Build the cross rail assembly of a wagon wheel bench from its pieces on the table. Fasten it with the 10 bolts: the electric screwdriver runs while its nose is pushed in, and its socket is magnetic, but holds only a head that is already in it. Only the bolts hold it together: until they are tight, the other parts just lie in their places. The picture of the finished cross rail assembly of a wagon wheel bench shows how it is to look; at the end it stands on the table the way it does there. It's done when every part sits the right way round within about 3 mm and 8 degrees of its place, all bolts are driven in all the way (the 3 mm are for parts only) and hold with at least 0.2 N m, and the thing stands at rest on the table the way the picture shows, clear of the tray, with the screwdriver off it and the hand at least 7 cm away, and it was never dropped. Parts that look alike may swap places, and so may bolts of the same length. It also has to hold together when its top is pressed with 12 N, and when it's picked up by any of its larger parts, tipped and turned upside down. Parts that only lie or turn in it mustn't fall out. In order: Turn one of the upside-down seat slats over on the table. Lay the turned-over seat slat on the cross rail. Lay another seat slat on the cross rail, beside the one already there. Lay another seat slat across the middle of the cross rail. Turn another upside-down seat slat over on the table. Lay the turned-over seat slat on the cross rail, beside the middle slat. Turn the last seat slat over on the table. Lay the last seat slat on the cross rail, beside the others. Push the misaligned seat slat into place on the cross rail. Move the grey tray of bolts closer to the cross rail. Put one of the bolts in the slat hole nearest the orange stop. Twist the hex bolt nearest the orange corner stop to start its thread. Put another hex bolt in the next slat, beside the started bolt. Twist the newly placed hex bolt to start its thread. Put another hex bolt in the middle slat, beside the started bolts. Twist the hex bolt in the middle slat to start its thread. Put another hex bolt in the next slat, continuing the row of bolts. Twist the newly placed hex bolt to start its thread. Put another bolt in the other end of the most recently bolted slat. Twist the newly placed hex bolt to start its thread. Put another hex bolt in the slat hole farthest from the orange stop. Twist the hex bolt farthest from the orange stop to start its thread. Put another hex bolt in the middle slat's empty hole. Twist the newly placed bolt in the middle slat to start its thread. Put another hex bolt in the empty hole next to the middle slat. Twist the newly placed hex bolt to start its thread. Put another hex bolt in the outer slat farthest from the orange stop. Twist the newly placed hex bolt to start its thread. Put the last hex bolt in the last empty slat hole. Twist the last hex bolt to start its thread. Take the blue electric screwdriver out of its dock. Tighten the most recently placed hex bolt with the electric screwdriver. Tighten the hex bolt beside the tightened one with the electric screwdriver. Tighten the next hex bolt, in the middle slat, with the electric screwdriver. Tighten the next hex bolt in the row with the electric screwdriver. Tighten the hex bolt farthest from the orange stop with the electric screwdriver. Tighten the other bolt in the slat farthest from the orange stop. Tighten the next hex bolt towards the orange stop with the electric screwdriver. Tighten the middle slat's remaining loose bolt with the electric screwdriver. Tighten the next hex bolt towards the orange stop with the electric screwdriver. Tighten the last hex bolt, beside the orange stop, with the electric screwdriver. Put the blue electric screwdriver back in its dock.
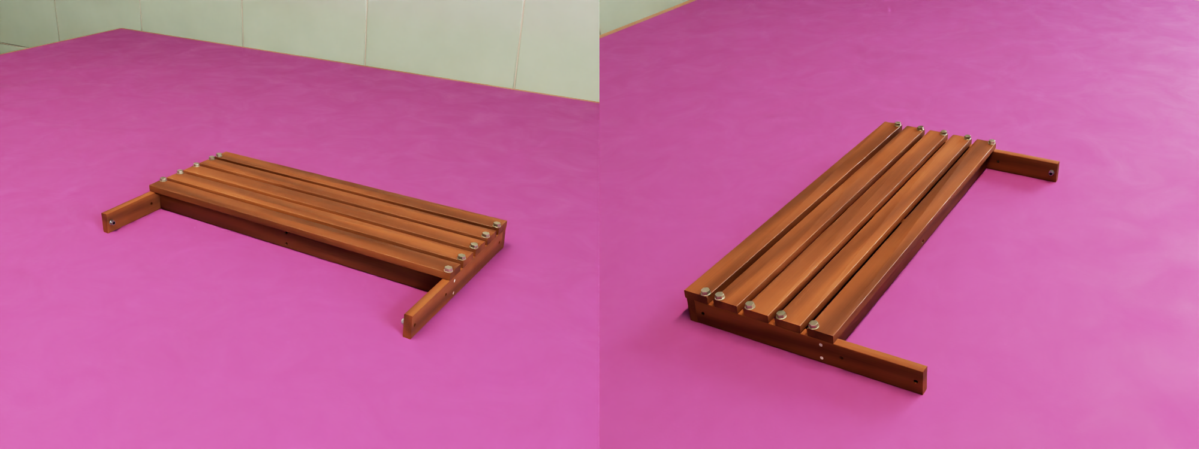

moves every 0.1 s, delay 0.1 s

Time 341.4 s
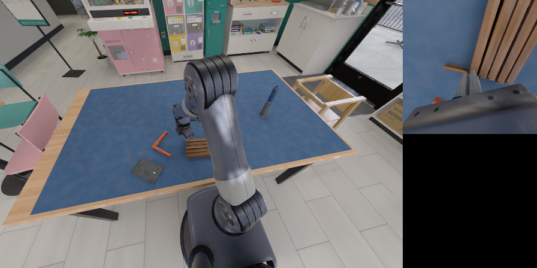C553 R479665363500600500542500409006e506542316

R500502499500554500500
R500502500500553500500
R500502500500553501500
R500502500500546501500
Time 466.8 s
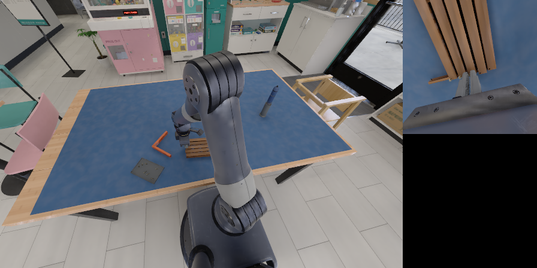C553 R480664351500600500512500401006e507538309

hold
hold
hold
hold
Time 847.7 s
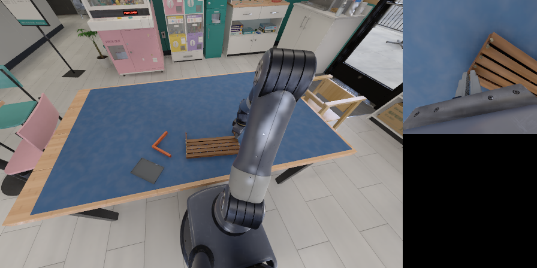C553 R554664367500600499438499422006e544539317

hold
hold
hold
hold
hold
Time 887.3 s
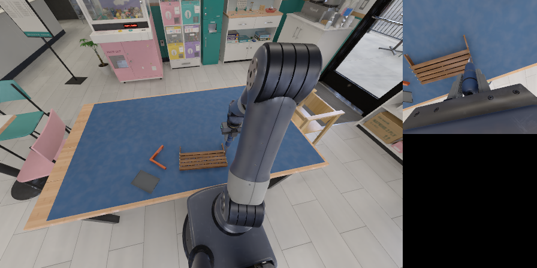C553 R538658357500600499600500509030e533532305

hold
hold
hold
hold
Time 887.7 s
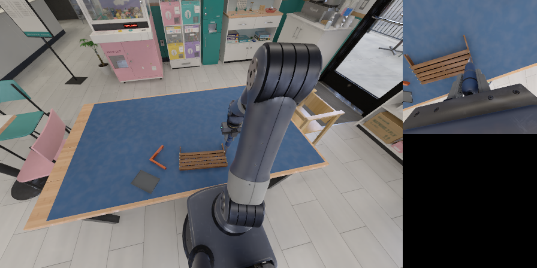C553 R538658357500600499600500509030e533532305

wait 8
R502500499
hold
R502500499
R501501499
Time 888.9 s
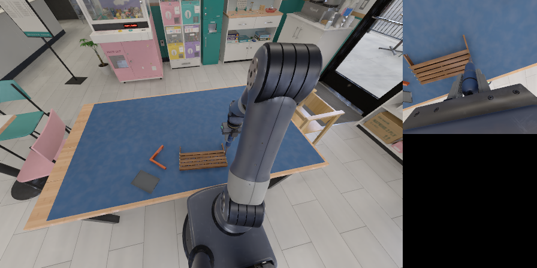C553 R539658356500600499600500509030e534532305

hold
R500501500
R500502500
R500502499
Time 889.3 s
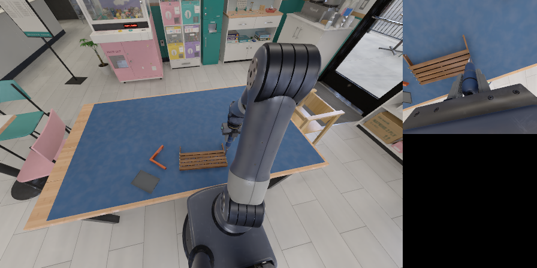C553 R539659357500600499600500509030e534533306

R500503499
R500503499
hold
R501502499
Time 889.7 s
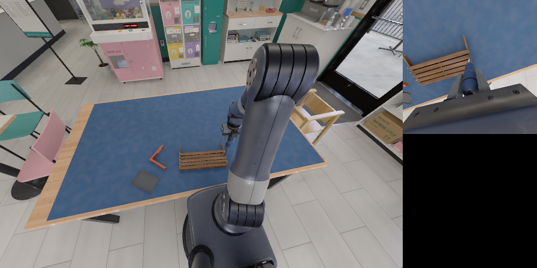C553 R539660357500600499600500509030e534533307

hold
hold
hold
hold
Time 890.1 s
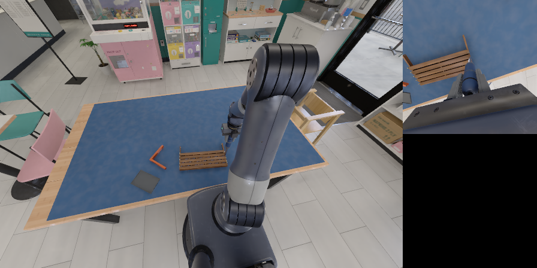C553 R539660357500600499600500509030e534533307

hold
hold
hold
hold
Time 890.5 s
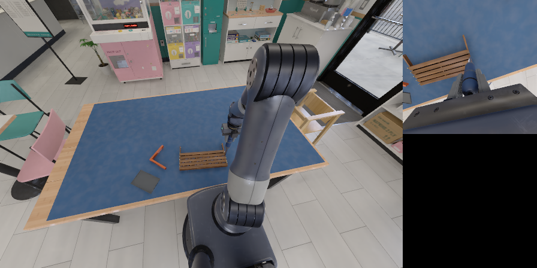C553 R539660357500600500600500509030e534533307

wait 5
R500502499
R500503499
R500504499
R500504499
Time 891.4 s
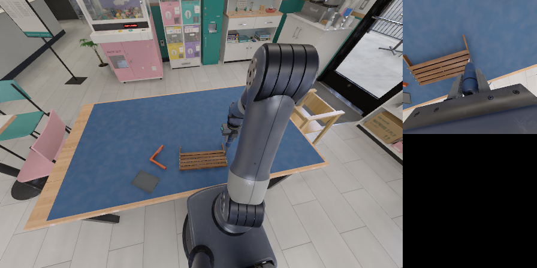C553 R539660357500600499600500509030e534533307

hold
R500504499
hold
hold
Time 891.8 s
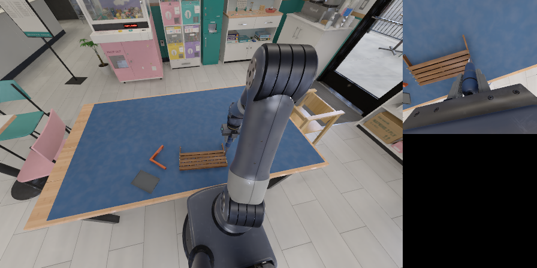C553 R539661357500600499600500509030e534533308

hold
R500504499
hold
R500504499
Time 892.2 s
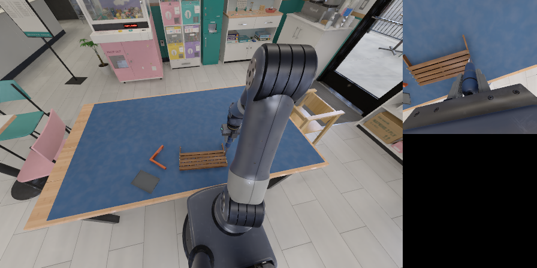C553 R539661357500600499600500509030e534534308

hold
R500505499
hold
hold
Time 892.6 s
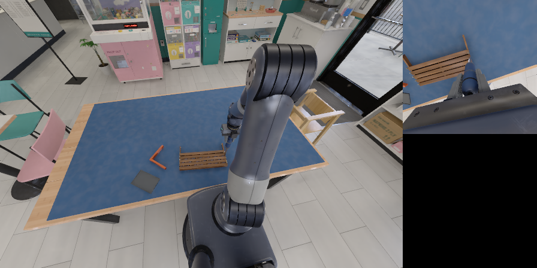C553 R539661357500600499600500509030e534534308

R500505499
hold
R500506499
hold
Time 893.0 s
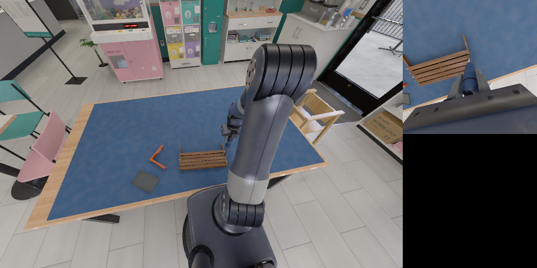C553 R539661357500600499600500509030e534534308

hold
hold
R500506499
hold
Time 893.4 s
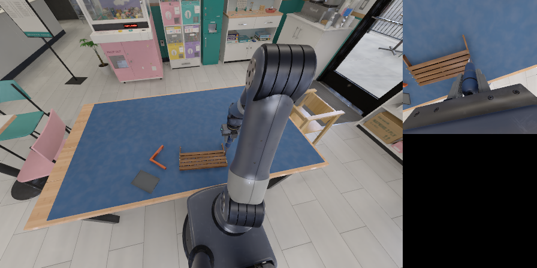C553 R539661357500600499600500509030e534534308

R500507499
hold
hold
hold
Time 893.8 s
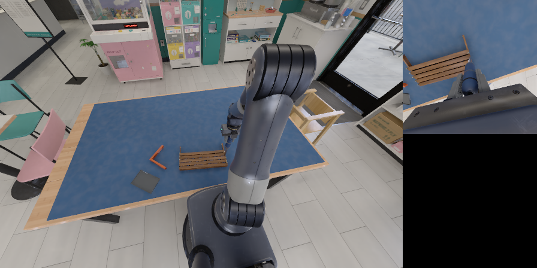C553 R539661357500600499600500509030e534534309

hold
hold
hold
hold
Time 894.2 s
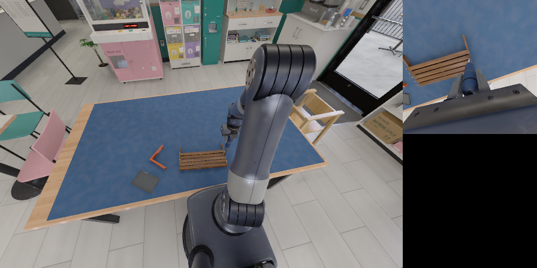C553 R539662357500600499600500509030e534534309

hold
hold
hold
hold
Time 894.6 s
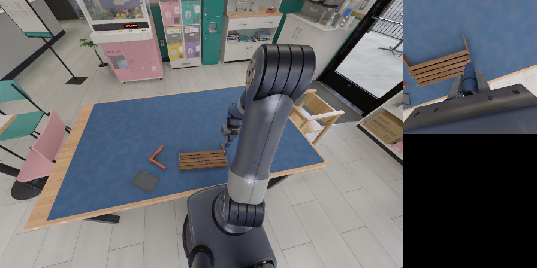C553 R539662357500600499600500509030e534534309

hold
hold
hold
hold
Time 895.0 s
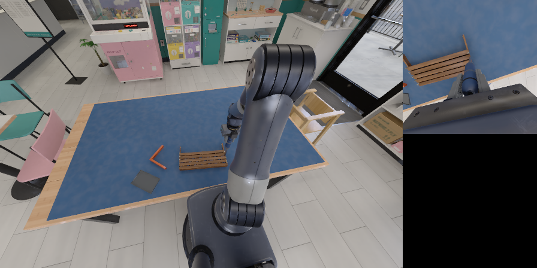C553 R539662357500600499600500509030e534534309

hold
hold
hold
hold
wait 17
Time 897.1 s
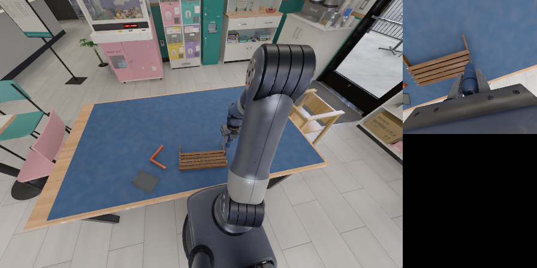C553 R539662357500600499600500509030e534534309

hold
hold
hold
hold
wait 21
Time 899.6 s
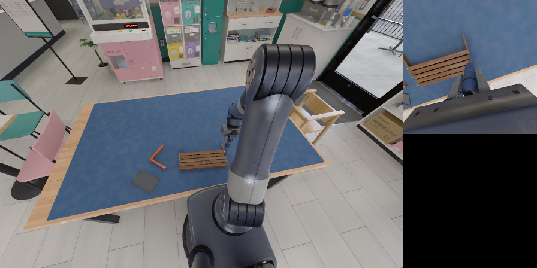C553 R539662357500600499600500509030e534534309

hold
hold
hold
R500503499
R500499499
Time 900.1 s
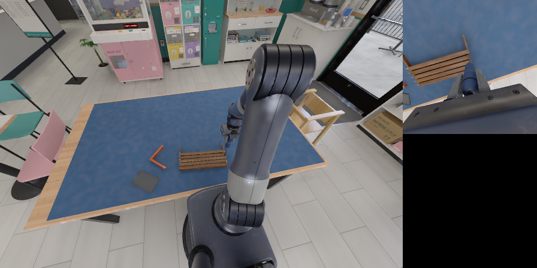C553 R539662357500600499600500509030e534534308

R502497499500500501500
R506499499500500504500
R512501500499500508500
R516501501498500511500
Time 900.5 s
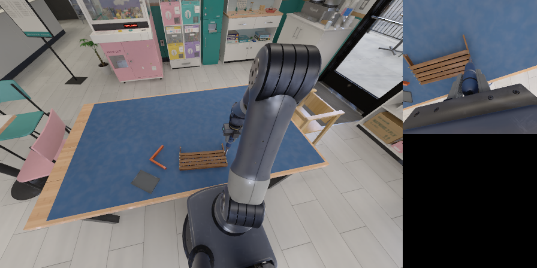C553 R541661357493600499599507509030e537534308

R519502501498500512500
R522503500498500514500
R522504501499500514500
R521505501499500513500
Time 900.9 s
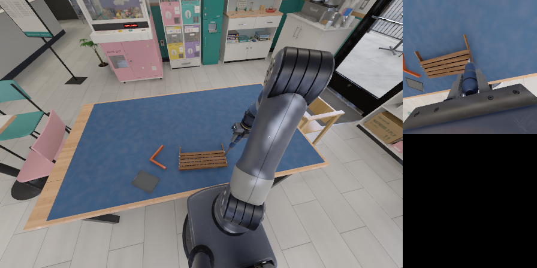C553 R550662357471596497595529509030e548538312

R517504501499500511500
R513501501500500508500
R506497500
R498493499500501498500
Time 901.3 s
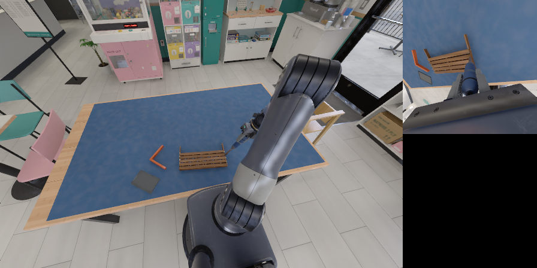C554 R557664358460591496591541509030e557543315

R492490497500500494500
R488489495501500492500
R484489492501500489500
R480491489501500486500
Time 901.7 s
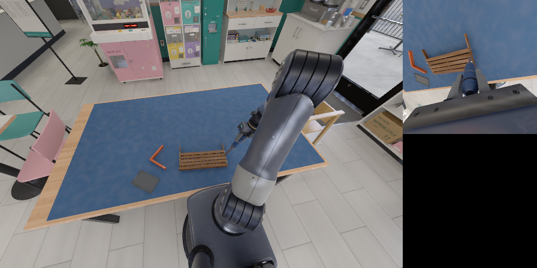C554 R552660356472596497595528509030e549537309

R478493489501500485500
R477495489501500485500
R480496490501500487500
R486498493501500491500
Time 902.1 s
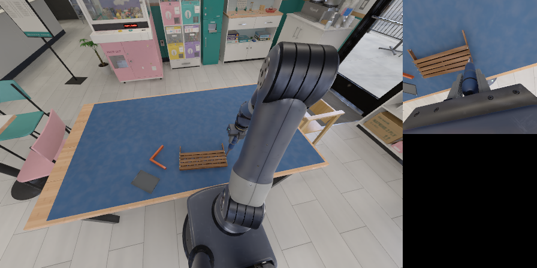C553 R541657351495600499599505509030e536531302

R492500495501500495500
R497501498
R500501499
hold
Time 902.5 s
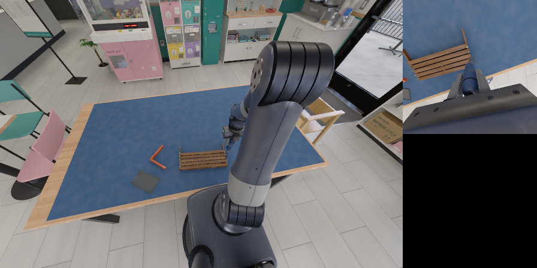C553 R539658350499600500600501509030e534531301

R500499500500500499500
hold
hold
hold
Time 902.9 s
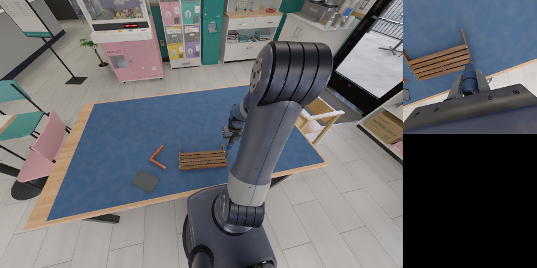C553 R539658350500600500600500509030e534531301

hold
hold
hold
hold
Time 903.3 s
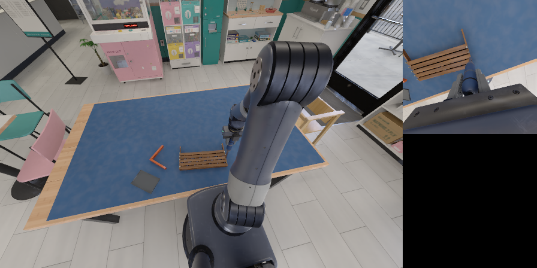C553 R539658350500600500600500509030e534531301

hold
hold
hold
hold
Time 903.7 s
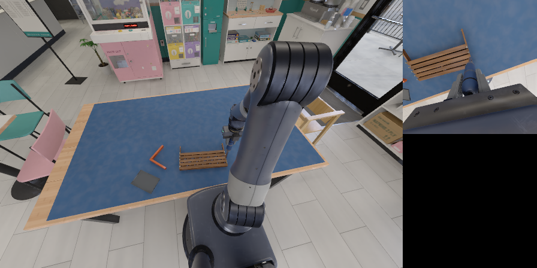C553 R539658350500600500600500509030e534531301

hold
hold
hold
hold
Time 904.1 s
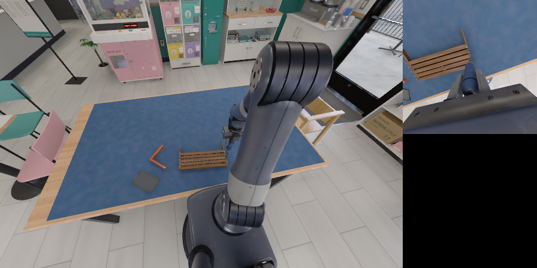C553 R539658350500600500600500509030e534531301

hold
hold
hold
R501500499
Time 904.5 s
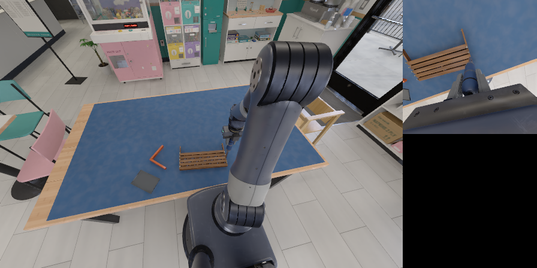C553 R539658350500600500600500509030e534531301

R501501499
R500502499
R500502499
R500502499
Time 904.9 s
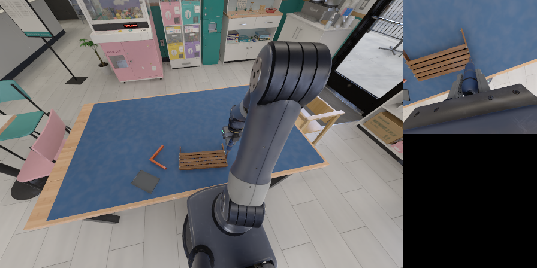C553 R539659350500600500600500509030e534531302

R501502499
R501503499
R500504500
R500505500
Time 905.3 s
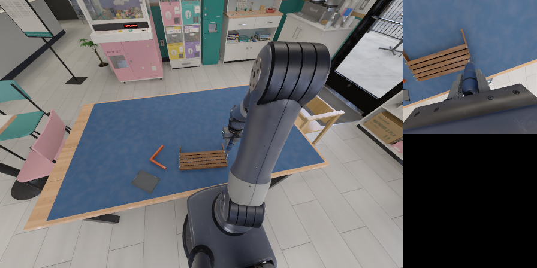C553 R539660350500600500600500509030e534531303

hold
hold
hold
hold
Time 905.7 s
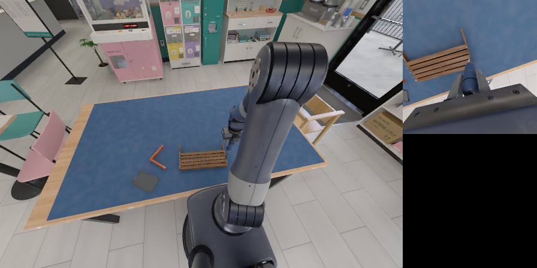C553 R539660350500600500600500509030e534531303

hold
hold
hold
hold
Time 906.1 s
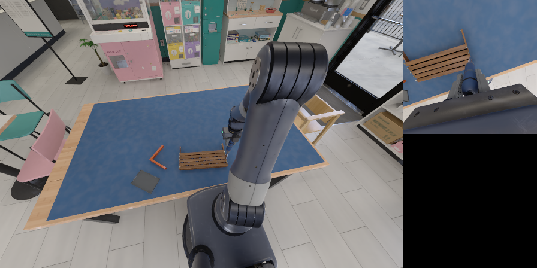C553 R539660350500600500600500509030e534531303

hold
hold
hold
hold
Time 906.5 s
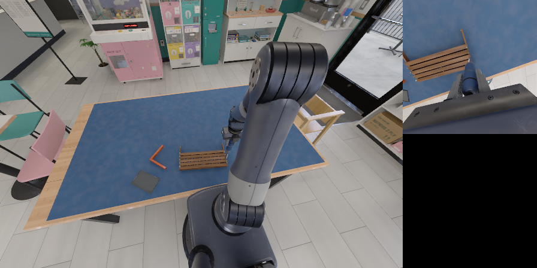C553 R539660350500600500600500509030e534531303

hold
hold
hold
hold
R500503499
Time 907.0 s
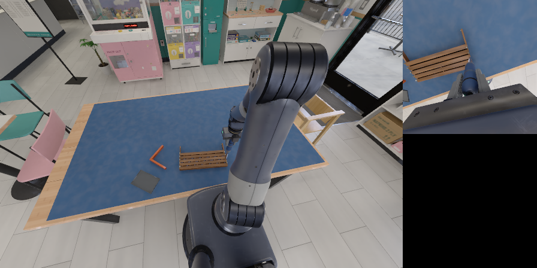C553 R539660350500600500600500509030e534531303

R500504499
R501504499
R501504499
hold
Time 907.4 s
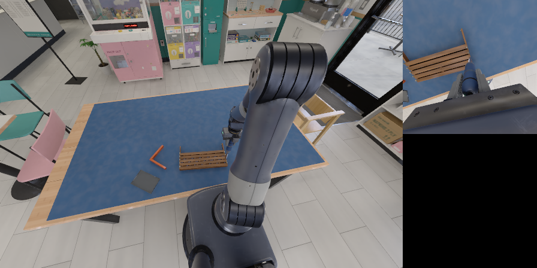C553 R539661350500600500600500509030e534532304

hold
R500504499
hold
hold
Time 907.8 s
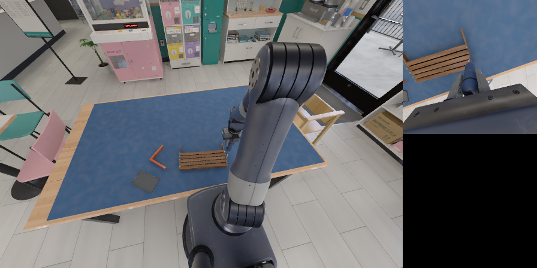C553 R539661351500600500600500509030e534532304

hold
R500504499
hold
hold
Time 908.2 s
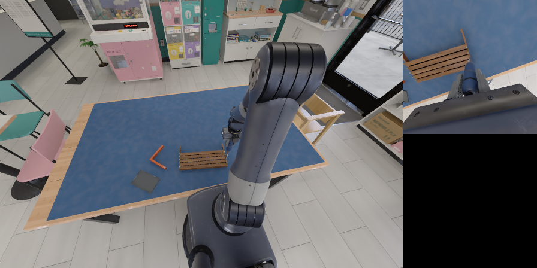C553 R539661351500600500600500509030e534532304

R500505499
hold
hold
hold
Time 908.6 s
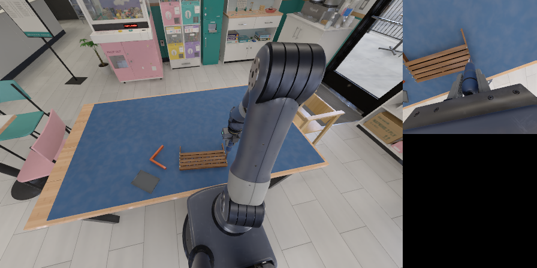C553 R539661351500600500600500509030e534532304

hold
R500505499
hold
R500506499
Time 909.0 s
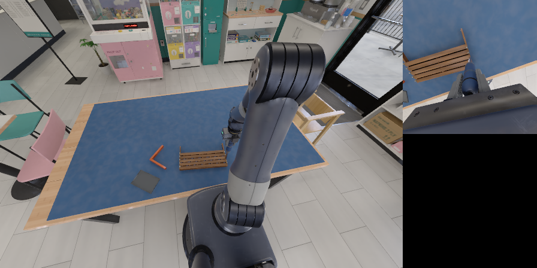C553 R539661351500600500600500509030e534532305

hold
hold
hold
R500506499
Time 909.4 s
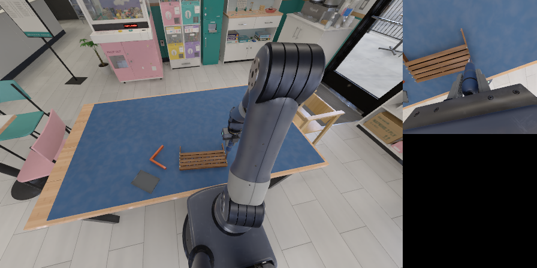C553 R539661351500600500600500509030e534532305

hold
hold
R500506499
hold
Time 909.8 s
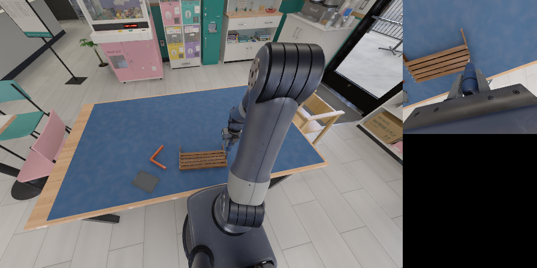C553 R539662351500600500600500509030e534532305

hold
hold
hold
hold
